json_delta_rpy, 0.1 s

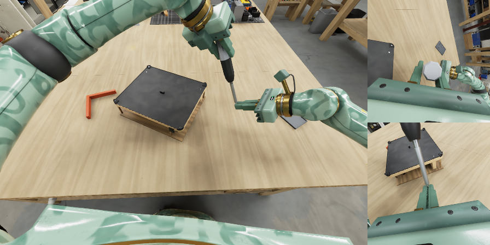R 513 -159 888, 40 71 -58, 87 -50 0, 2. L 566 -73 1045, 22 -62 -75, -44 -75 49, 28. Base. Camera 172 6 1275, 54 5 -84, 9 -100 0

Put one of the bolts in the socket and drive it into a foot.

{"right": {"grip": 0.03}, "left": {"grip": 0.00}}
